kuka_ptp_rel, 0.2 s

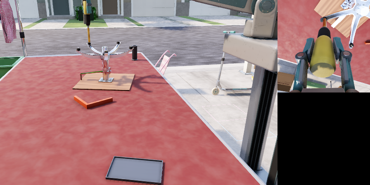R joints 36 102 228 228 -2 -102 -62, 772 -528 381, -2 -2 -100, -43 90 -1, 34. Torso joints 694. Base. Camera 782 954 456, -19 -91 -36, -98 20 0

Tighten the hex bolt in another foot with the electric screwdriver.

PTP_REL {A1 -0.07, A2 0.02, A3 -0.7, A4 -0.6, A5 -0.07, A6 0.47, A7 -9.74}
GRIP(19.9)
